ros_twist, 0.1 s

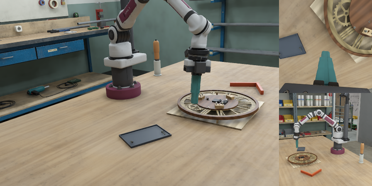R 467 -115 96, -1 -12 -99, 66 74 -10, 0. Camera 939 -892 428, -65 69 -31, 74 67 -6

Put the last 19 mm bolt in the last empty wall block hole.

twist: {linear: {x: -0.072, y: -0.186, z: -0.065}, angular: {x: 0.23, y: 0.03, z: 0.69}}
gripper: {position: 0.000}
